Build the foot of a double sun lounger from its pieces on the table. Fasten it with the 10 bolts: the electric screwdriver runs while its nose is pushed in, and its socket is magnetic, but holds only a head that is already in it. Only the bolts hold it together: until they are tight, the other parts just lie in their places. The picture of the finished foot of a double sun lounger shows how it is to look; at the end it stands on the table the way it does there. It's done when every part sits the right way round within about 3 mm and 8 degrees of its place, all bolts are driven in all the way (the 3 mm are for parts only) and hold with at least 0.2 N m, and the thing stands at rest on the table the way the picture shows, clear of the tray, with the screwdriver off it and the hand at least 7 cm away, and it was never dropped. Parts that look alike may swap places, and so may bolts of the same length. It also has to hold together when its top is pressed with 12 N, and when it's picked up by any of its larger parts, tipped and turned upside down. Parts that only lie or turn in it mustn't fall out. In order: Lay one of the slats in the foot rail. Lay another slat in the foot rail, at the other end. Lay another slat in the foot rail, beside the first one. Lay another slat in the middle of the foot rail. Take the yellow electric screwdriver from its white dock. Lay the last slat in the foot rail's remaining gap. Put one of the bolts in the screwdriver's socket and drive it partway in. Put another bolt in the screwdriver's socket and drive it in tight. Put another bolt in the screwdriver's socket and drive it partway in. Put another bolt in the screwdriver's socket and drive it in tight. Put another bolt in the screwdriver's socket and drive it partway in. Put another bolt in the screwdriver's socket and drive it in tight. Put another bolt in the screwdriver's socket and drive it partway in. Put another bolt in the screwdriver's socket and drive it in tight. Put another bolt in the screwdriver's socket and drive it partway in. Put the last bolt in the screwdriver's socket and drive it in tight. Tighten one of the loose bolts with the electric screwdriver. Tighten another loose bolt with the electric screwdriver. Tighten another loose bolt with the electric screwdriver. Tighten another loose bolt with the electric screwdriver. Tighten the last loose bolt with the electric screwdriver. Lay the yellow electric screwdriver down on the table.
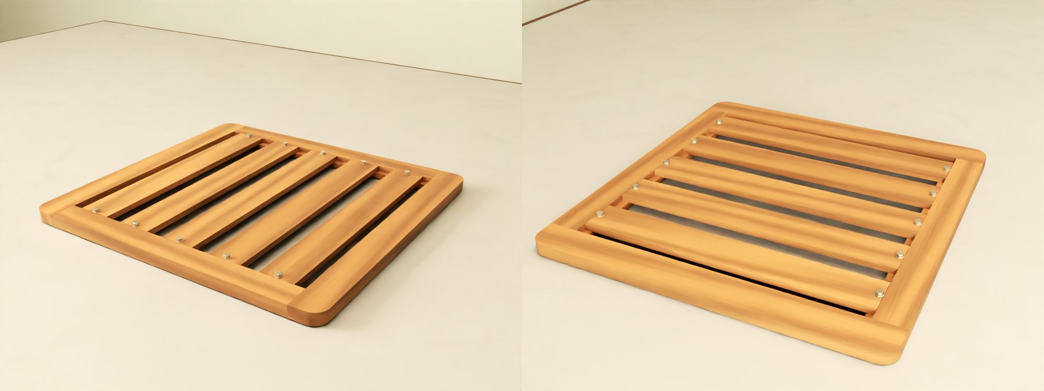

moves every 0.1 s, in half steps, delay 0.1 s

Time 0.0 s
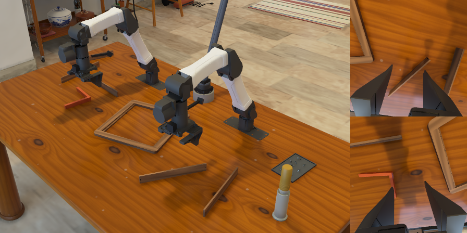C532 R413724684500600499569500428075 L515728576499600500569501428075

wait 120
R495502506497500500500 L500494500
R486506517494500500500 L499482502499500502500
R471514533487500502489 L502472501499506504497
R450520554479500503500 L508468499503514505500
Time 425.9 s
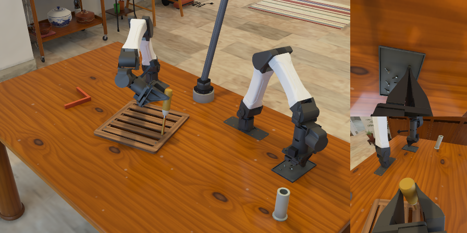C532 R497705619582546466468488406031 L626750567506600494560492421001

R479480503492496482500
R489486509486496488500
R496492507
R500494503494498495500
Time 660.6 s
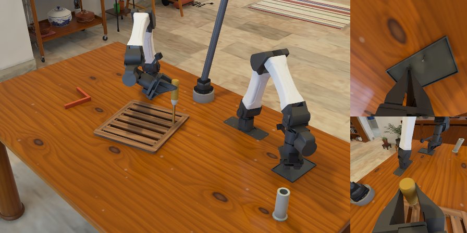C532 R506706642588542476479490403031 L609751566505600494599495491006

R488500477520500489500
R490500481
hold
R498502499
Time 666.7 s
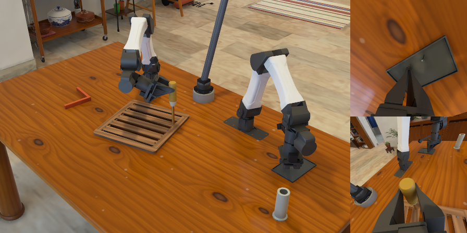C532 R504706638590540481479500402031 L609750566504600494599495487006

R494544500508502518500 L499490502503566497500
R494544500508502518500 L498494499503580497500
R493544499 L497496495503584497500
R493542499508502518500 L497500495503574497500
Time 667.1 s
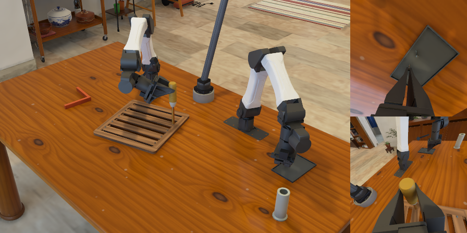C532 R504707638589540481479501402031 L609749566504600494585494447006

R491542498 L495506496501554496500
R491542498 L497512497501532498500
L498514499
R492544501 L500510497
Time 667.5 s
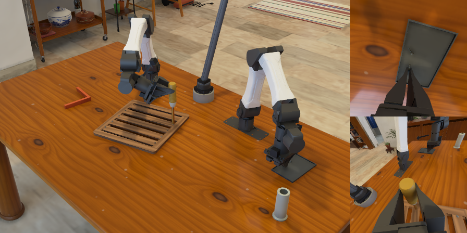C532 R503707638590540481478501402031 L608750565503600494564493423006

hold
L501504498500500500514
L500504500500500500510
hold
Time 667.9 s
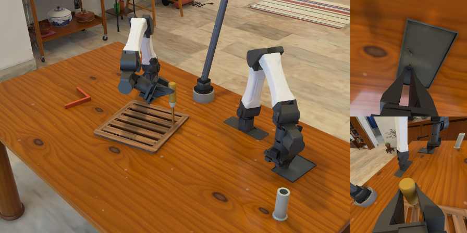C532 R503707638590540481478501402031 L608751565504600494564493423016

hold
hold
L498502499
R492544501 L498498499
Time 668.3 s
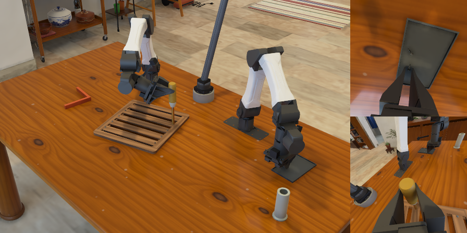C532 R503707638590540481478501402031 L608751565503600494564493423016

L500488500
L500480503499494502500
L499476507499480502500
L497480516499460502500
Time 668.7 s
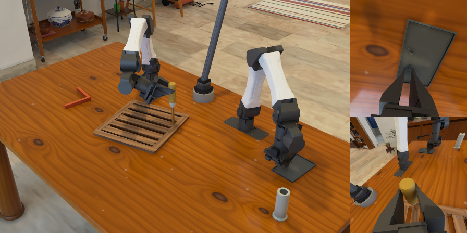C532 R503707638590540481478501402031 L608749566503600494565493425016

R493544499 L496488523497436503500
L495496527496422505500
R493544499 L492500527496414505500
L489500525496412505500
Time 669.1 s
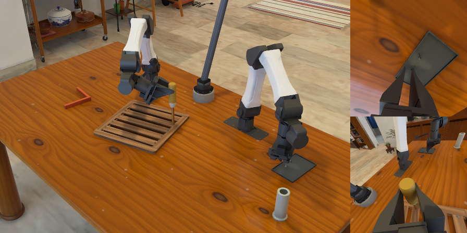C532 R503708637590540481479501402031 L608747570504600494590494457016

R493544499 L489502519496412505500
L488502516496412505500
R492544501 L488502511496412505500
L488500508496410505500
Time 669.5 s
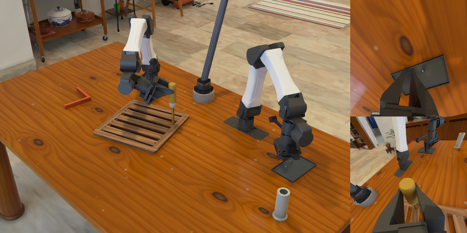C532 R503708638590540481479501402031 L605747574504600494598497519016

R493544502509502521500 L490500502496410505500
L491500498495412503500
R492544501 L494500495495412503500
L497500492495412503500
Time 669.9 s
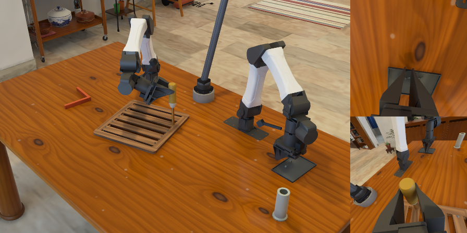C532 R503708638590540481479501402031 L603747574505600494572501570016

L501500490496412505500
L505498488496412505500
L508498488495412503500
L512498486495412503500
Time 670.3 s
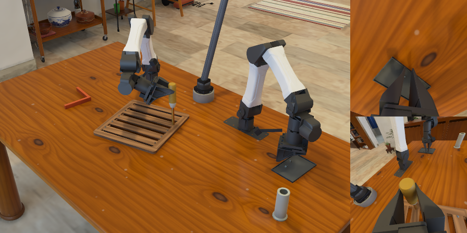C532 R503708638590540481479501402031 L604747572505600494523505597016

L514498483495412503500
L520496483495412503500
L524496484495412503500
R493546499 L527498487495418503500
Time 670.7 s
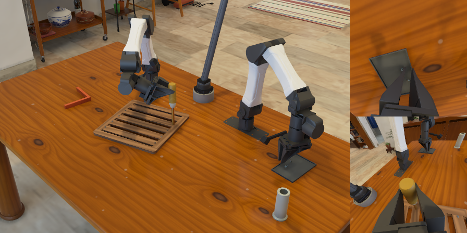C532 R503708638590540481479501402031 L606747570505600494473507596016

L525500490496434505500
L518500495497452503500
L511500496
R493542499 L504500498498490499500
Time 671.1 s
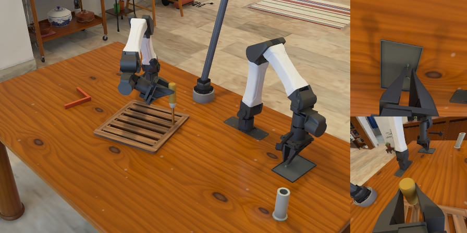C532 R503708638590540481479501402031 L610747568505600494437508577016

R494534500507502517500
R494524500505502512500
R499510502502502507500 L501498498500498500500
R499500502502500504500
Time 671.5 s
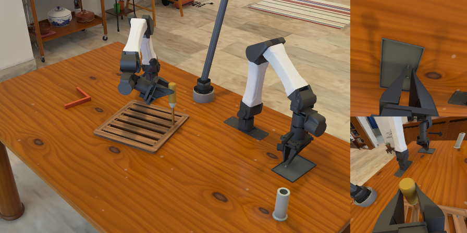C532 R504707638590539481479501402031 L610747568506600494437508577016

R500494500500500500500
R502492501498500499500
R500492500500500497500
R502492501
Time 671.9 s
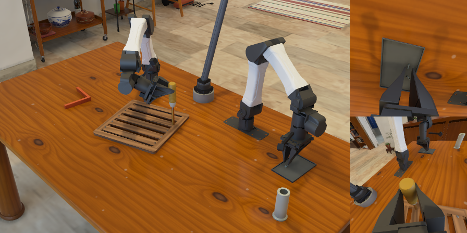C532 R503706638590539481479501402031 L610747568506600494436508577016

hold
hold
hold
hold
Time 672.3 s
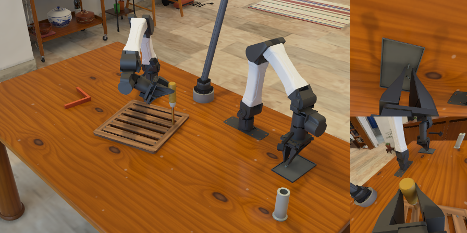C532 R503706638590539481479501402031 L610747568506600494436508577016

hold
hold
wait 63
R502492501497500497500 L502502501500498500495
R502494507493500499500 L506510502500496500500
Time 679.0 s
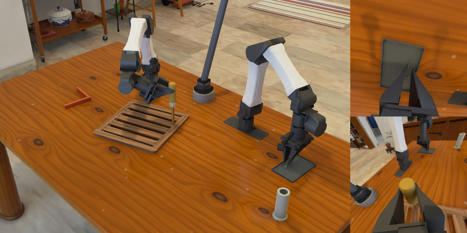C532 R503706638590539481479501402031 L610747568506600494436508577016

R503496518484500500500 L509518505501494498500
R505502531476500500500 L507522504501494498500
R507506543467498501500 L506520502
R508510549462498501500 L504514501
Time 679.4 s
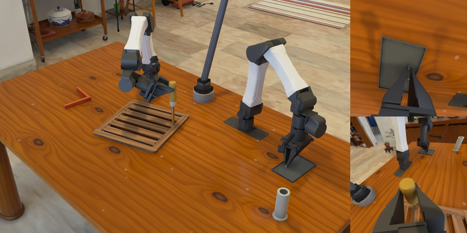C532 R504707642590537477478491403031 L611749569506600495434508575011

R509510553459498504500 L504510498500498500489
R511510555459498504500
R509506553461498506500
R509500545466496502500 L502504501
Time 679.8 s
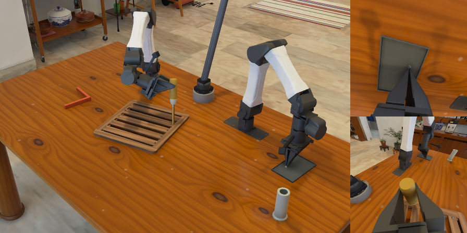C532 R505708651589533468479469407031 L612751569506600495434508575002

R506492532474496499500
R506480521484496497500
R504466514490494496500
R498448511
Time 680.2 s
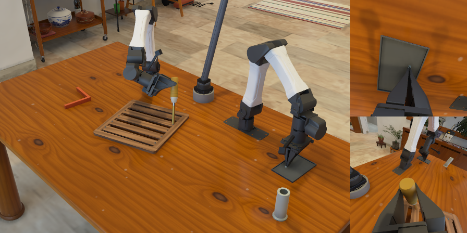C532 R506708656588532465480458412031 L612751569506600495434508575002

R491428513493492499500
R486410519492488501500
R482406524492484501500
R485418527493486499500
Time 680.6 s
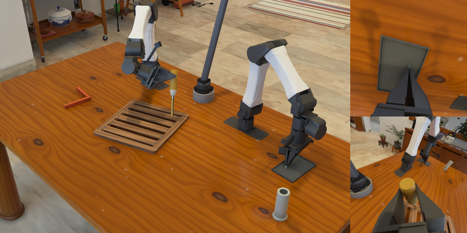C532 R504700658588534467484456411031 L612751569506600495434508575001

R490438523494490495500
R495460514
hold
hold
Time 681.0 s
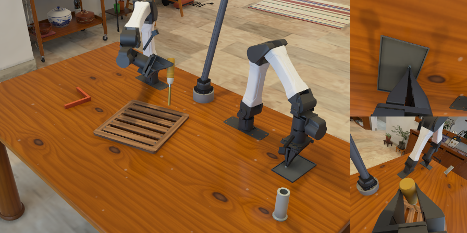C532 R502690662589536472491455411031 L612751569506600495434508575001

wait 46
L502498501
L502492501
L497474500500500500500
L493456499499502502500
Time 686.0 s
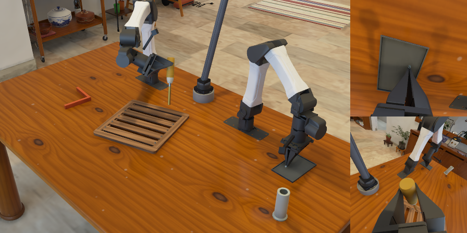C532 R502690662589536472491455411031 L611749569506600495434508575001

L475450492497512503500
L451456484495522506500
L423472470494536510500
L398486459491546513500
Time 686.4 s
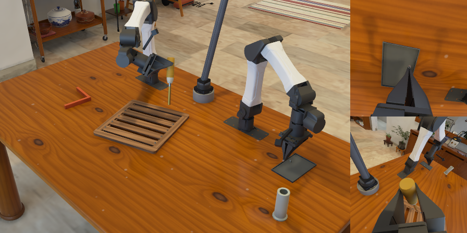C532 R502690662589536472491455411031 L606742567503600492441508580001

L381496460488552516500
L372504470490554518500
L370506482490556518500
L372508492490556518500
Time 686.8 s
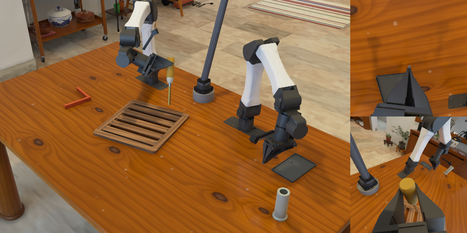C532 R502690662589536472491455411031 L584741560489599488469509595001

L375504503491556519500
L379500514491554519500
L380500525493554520500
L382502532493556520500
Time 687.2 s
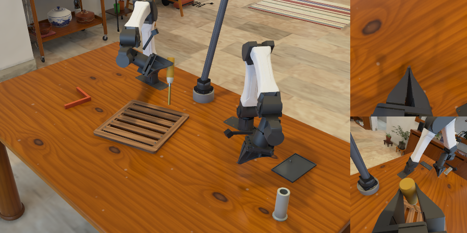C532 R502690662589536472491455411031 L561742561473596489502512599001

L385500540493556520500
L390498547492556522500
L392496557494556522500
L394496564496556523500
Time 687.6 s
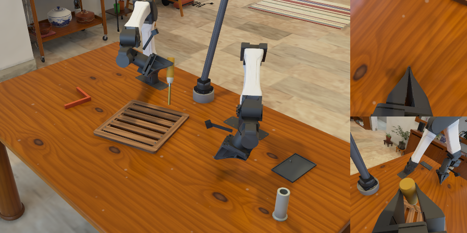C532 R502690662589536472491455411031 L537742571457590499539520590001

L397494575496556523500
L404494583496556523500
L413494591497556524500
L420494595500556524500
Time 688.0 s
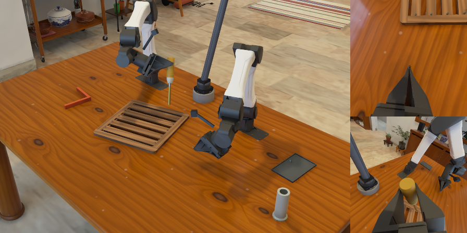C532 R502690662589536472491455411031 L520741584447584512562528573001

L429492603500554524500
L437490609500556524500
L445488614502554525500
L455488612503552524500
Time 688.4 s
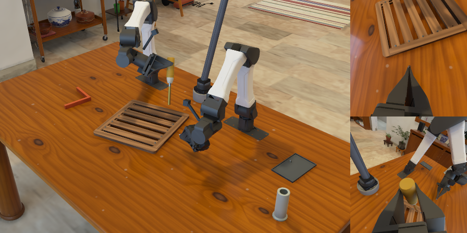C532 R502690662589536472491455411031 L506739605443574535580540545001

L468490597503544521500
L482492569502532515500
L492494543502518510500
hold
